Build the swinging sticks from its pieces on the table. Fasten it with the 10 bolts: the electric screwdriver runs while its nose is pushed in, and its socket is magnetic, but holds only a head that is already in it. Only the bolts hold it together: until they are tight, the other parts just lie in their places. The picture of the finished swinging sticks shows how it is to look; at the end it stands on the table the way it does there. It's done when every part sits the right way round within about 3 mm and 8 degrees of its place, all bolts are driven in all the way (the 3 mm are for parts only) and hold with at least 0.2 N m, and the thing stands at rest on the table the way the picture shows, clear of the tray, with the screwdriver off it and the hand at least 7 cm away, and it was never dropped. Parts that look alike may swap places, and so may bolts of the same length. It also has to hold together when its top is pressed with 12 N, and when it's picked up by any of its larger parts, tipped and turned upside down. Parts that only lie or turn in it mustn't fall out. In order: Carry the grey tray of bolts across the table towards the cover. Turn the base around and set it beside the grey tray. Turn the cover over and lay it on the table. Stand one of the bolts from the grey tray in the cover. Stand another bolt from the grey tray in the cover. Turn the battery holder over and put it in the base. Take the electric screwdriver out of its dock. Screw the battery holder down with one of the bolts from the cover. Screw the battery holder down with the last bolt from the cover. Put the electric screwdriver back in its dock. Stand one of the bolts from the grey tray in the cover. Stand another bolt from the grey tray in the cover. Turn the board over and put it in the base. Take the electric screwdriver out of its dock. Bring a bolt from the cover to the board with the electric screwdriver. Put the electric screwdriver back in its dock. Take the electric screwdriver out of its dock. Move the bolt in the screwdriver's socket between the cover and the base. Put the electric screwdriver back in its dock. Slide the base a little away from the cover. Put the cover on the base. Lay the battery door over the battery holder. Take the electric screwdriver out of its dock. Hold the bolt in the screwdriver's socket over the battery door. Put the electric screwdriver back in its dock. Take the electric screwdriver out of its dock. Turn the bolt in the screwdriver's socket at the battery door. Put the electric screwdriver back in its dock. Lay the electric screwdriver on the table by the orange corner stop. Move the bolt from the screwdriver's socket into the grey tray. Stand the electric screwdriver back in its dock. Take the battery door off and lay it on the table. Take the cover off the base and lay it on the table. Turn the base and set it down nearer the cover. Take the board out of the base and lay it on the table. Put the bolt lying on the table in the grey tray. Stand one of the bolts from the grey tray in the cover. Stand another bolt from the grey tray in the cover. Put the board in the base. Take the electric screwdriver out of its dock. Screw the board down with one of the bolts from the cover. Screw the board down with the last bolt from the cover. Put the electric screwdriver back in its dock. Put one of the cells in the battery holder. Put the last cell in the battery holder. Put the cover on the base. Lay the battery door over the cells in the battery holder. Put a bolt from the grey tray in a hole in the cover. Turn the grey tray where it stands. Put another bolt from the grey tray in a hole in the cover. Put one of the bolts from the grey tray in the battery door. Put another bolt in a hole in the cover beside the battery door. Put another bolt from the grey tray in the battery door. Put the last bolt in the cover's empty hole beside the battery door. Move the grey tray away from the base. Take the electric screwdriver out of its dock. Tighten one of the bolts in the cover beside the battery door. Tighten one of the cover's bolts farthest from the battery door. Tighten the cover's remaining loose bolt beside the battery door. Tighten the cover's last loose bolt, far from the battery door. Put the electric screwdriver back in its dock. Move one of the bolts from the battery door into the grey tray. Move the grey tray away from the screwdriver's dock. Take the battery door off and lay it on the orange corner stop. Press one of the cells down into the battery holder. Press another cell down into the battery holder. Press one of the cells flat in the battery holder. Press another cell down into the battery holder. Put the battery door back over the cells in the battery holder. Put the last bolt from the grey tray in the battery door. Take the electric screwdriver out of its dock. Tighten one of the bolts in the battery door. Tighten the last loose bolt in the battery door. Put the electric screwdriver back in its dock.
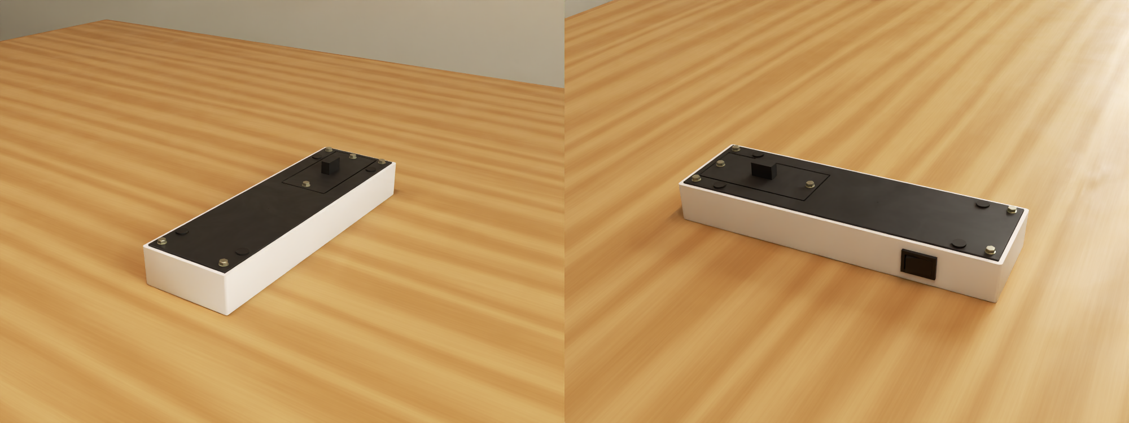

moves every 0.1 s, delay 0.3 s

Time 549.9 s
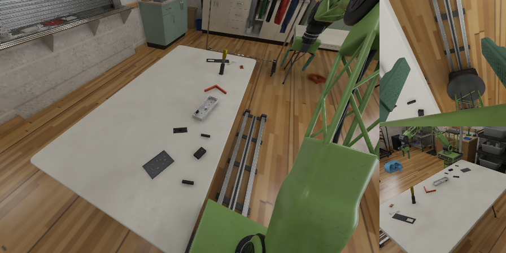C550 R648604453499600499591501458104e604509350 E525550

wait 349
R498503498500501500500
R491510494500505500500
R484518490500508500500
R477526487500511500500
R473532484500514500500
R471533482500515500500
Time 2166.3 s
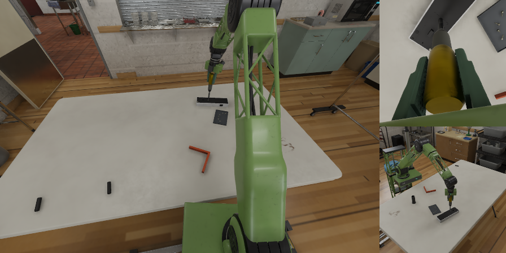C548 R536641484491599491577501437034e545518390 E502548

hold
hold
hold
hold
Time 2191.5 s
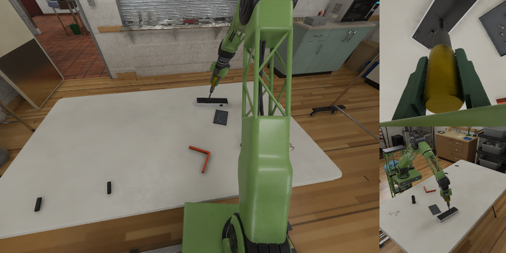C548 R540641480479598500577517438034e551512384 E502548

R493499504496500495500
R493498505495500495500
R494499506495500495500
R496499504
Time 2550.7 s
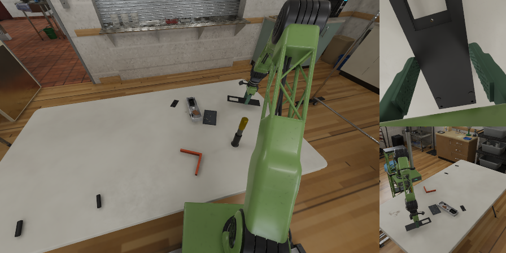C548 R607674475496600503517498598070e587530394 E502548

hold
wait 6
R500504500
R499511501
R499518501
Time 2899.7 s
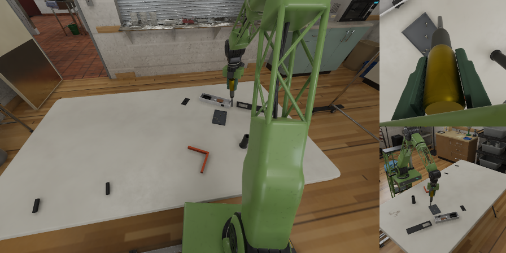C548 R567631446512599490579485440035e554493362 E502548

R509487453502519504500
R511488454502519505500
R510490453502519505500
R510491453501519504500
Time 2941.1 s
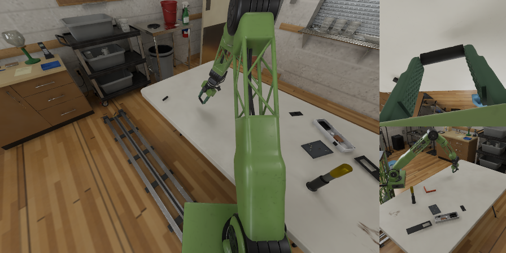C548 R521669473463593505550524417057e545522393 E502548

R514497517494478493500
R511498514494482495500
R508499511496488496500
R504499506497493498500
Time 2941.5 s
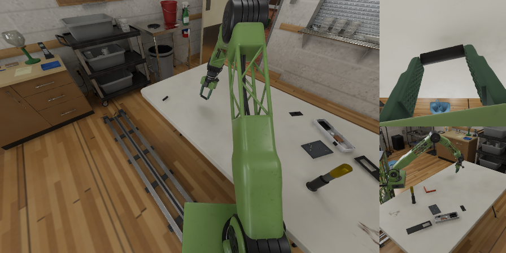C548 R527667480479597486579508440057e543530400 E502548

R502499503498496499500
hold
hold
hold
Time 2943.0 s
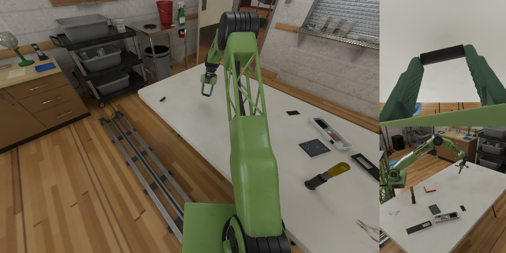C548 R531666486490596476591499458057e542538405 E502548

B511513440
B512515435
B512517430
B511518426
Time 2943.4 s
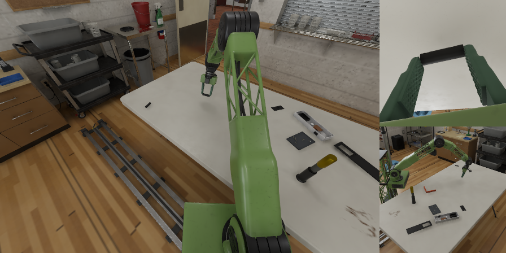C548 R531667485490596476591499458057e542538405 E502548

B511520423
B510521421
B509522421
B508522422
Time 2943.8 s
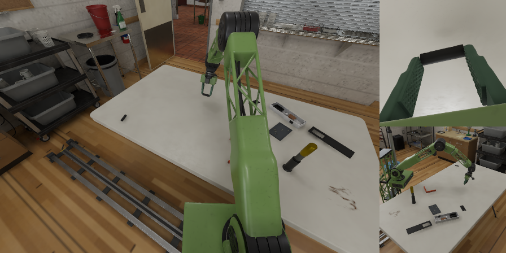C548 R531666485489596476591499458057e542538405 E502548

B506522423
B504521425
B503520429
B502519434
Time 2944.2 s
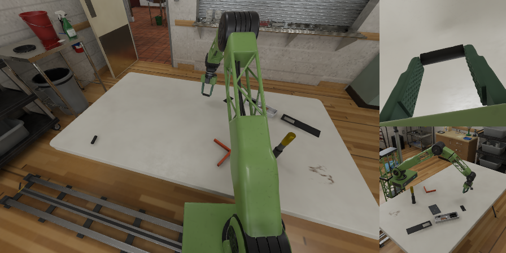C548 R531666485489596476591499458057e542538405 E502548

B501517440
B499515446
B499512453
B500510461
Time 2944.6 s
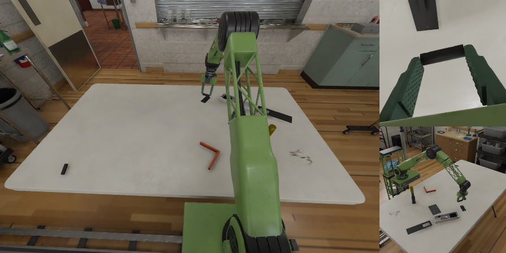C548 R530666485489596476591499458057e542538405 E502548

B499508470
B498506478
B499503487
hold
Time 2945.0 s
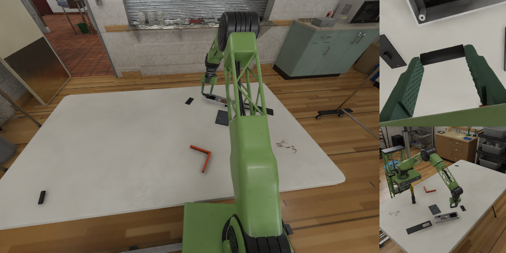C548 R530667485489596476591499458057e542538405 E502548

hold
hold
hold
hold
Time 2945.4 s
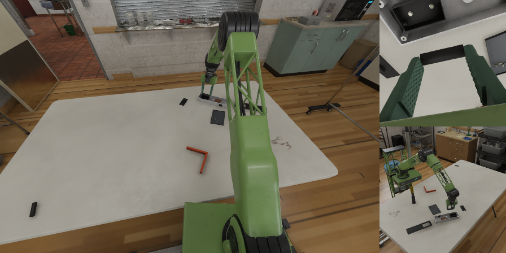C548 R530666485489596476591499458057e542538405 E502548

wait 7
R498503500
R495512499
R492519499500499500500
R491517500
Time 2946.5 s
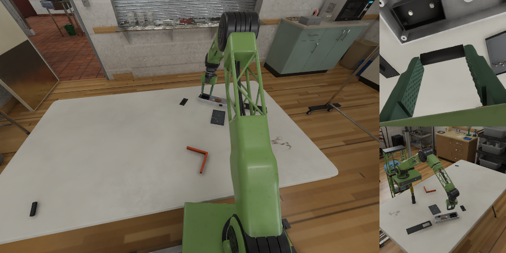C548 R530666485490596476591499458057e542538405 E502548

R493511500
R497505500
R499502501
hold
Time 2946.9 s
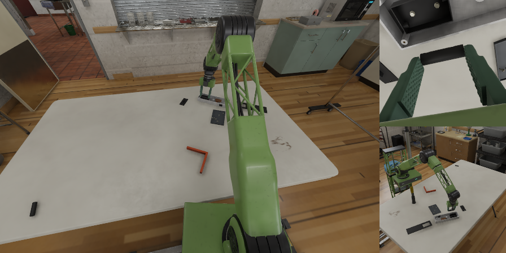C548 R527673485490596475591499459057e540542407 E502548

R500500500
hold
hold
hold
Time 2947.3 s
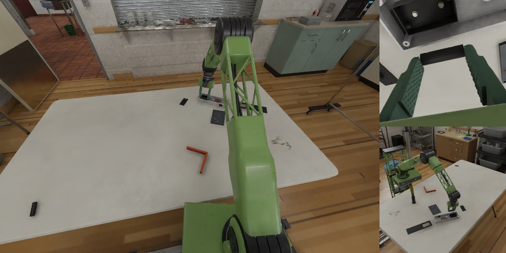C548 R527674485490596476591499459057e539543408 E502548

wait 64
R501501503
R505501512501499500500
R508502519
R509503520500499501500
R507504516
R504505508501499500500
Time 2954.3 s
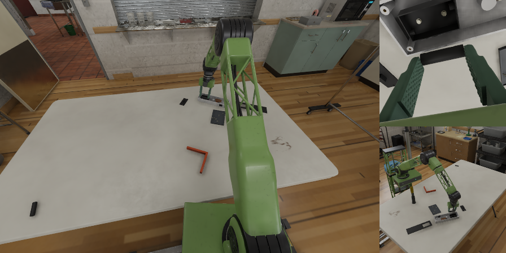C548 R528674489490597476591500460057e540544409 E502548

R501506502
R501504501
hold
hold
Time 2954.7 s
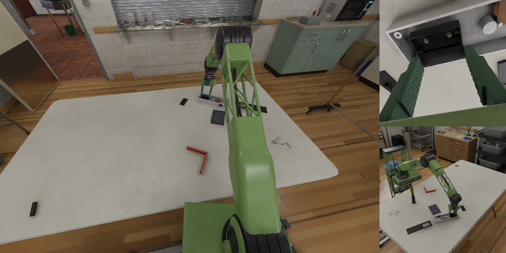C548 R530676494490597476592500461057e542550412 E502548

hold
hold
hold
hold
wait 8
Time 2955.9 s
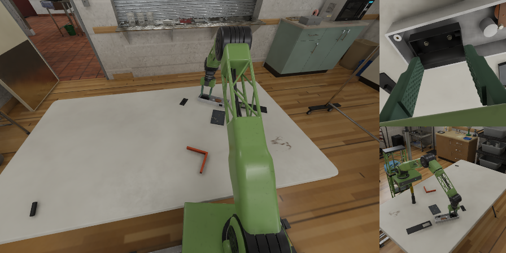C548 R531677495490597477592500461057e542551413 E502548

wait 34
R499500500
R498500499
R498501499
hold
hold
hold
hold
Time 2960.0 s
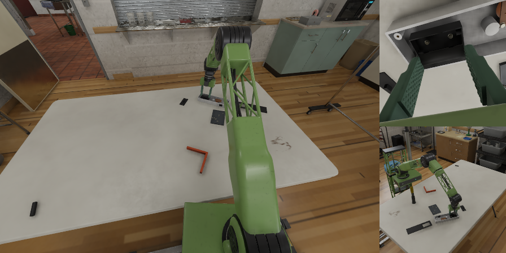C548 R530677494490597477592500461057e541550413 E502548

hold
hold
R500499500
R500498500
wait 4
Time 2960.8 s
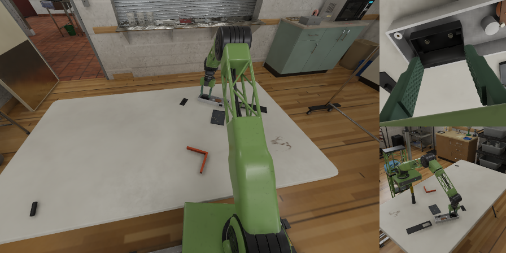C548 R530677494490597477592500461057e541550412 E502548

hold
hold
hold
R501500499
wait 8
R500501501
hold
R500501501
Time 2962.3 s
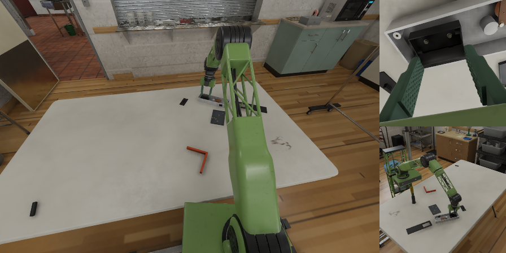C548 R530677494490597477592500461057e541550412 E502548

hold
hold
hold
hold
hold
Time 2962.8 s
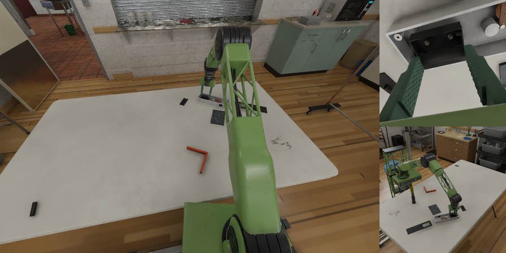C548 R530677495490597477592500461057e541551413 E502548

hold
R500502500
R500504499
R500505499
R500504500
R500504500
R500504500
hold
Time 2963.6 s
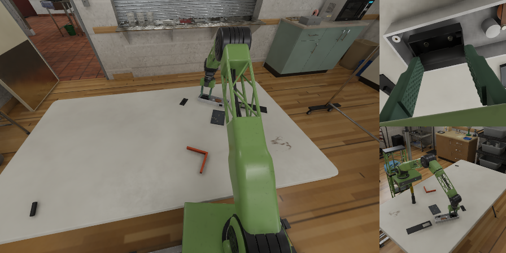C548 R530679494490597477592500461057e541551413 E502548

hold
hold
hold
hold
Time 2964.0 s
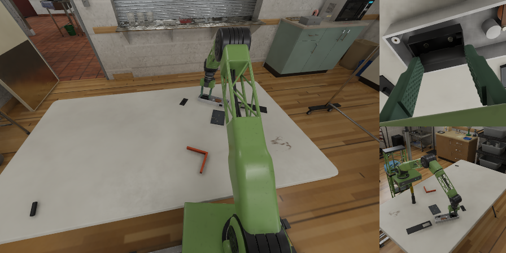C548 R530679494490597476592500461057e541552413 E502548

hold
hold
R500502500
R500501499
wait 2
R501501500
R501501501
hold
R499501501
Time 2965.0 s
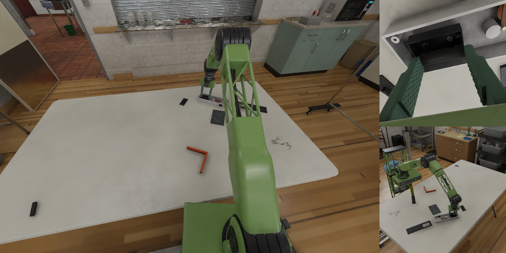C548 R530679494490597477592500461057e541551413 E502548

hold
R499501501
R499501501
hold
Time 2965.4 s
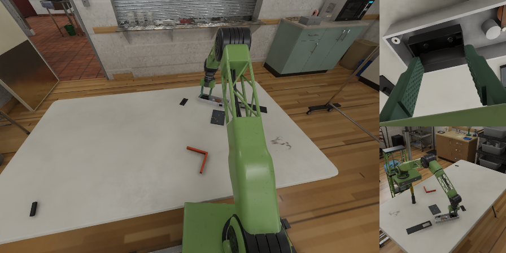C548 R530679495490597477592500461057e541552413 E502548

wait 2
R500500499
R500501499
R500502499
hold
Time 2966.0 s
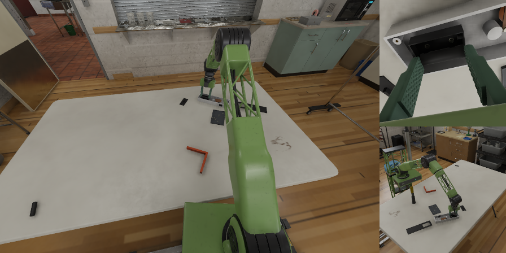C548 R530679495490597477592500461057e541552413 E502548

hold
hold
hold
hold
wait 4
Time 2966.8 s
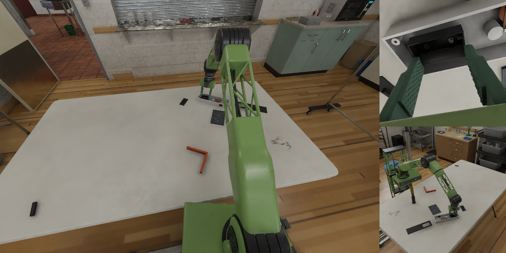C548 R530680494490597477592500461057e541552413 E502548

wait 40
R500501500502500499500
R500501500503500499500
R500500500503500499500
R500500500502500499500
R500500500502500499500
R500501500503500499500
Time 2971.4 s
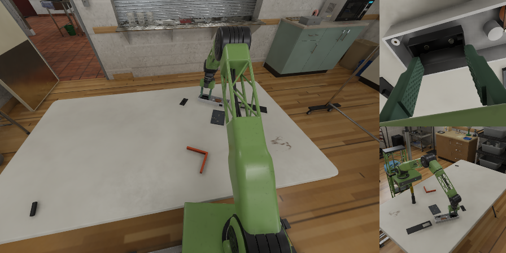C548 R530680494491597479592501461057e541551413 E502548

R499501500503500499500
R499501499502500499500
R500501500502500499500
R501501500503500499500
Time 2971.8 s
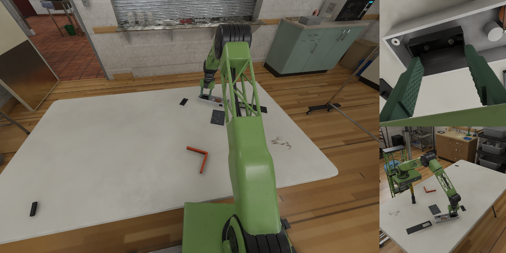C548 R530680494492598483592501461057e540549412 E502548

R501501500503500499500
R500501500502500499500
R500501501502500499500
R500501501503500499500
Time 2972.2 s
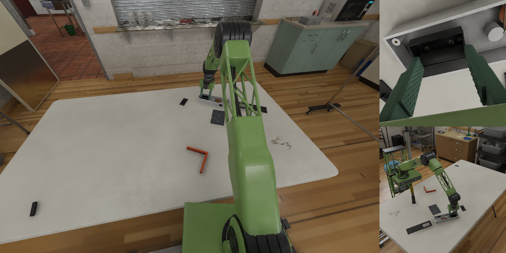C548 R530681494494599487592501461057e540547410 E502548

R500501501503500499500
R500501500503500499500
R500501500502500499500
R500501500502500499500
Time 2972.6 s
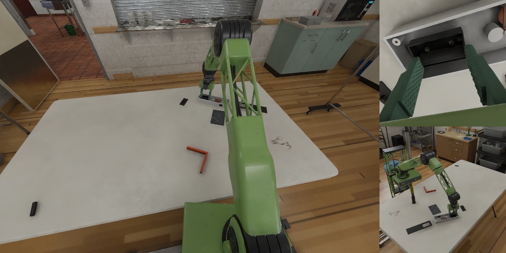C548 R530681495496600491592501461057e539545409 E502548

R500501500503500499500
R501501500503500499500
R501501500502500499500
R500501500502500499500
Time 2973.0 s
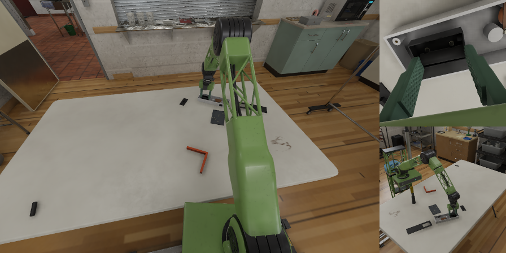C548 R530681495498600495592500461057e538543408 E502548

hold
hold
hold
hold
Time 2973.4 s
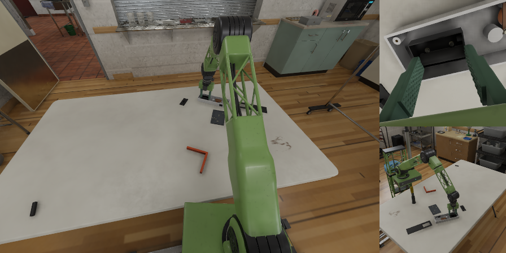C548 R530681495499600499592500461057e538542407 E502548

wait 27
R500501500500500500515
R500501500500500500506
hold
hold
R501499500
R501489501
